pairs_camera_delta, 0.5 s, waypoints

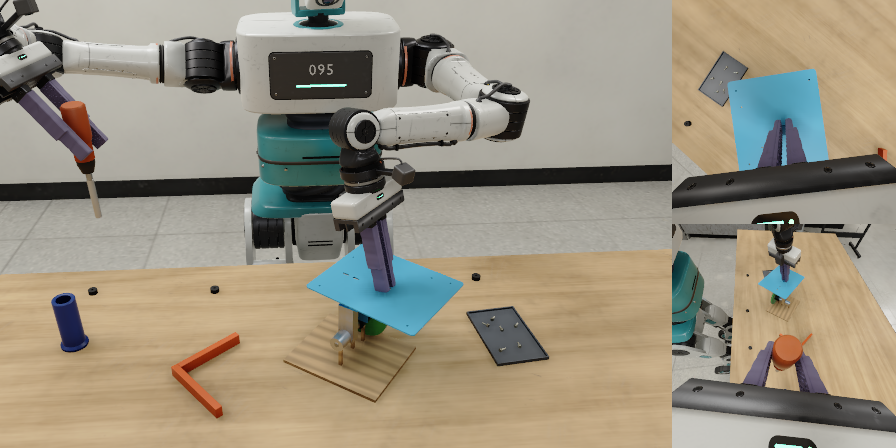R -382 -123 961, 63 72 28, -18 49 -85, 38. L 79 94 1016, 20 91 36, -60 40 -70, 8. Base. Camera 1503, 0 -87 -50

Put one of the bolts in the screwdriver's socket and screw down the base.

R: position x=+0 y=-1 z=+0 rotation rx=+0.0 ry=+0.1 rz=-0.1 grip=-10 | L: position x=-58 y=+17 z=-9 rotation rx=-0.7 ry=-3.9 rz=-2.4 grip=-8 | base forward=+0 left=+0 turn_left=+0.0
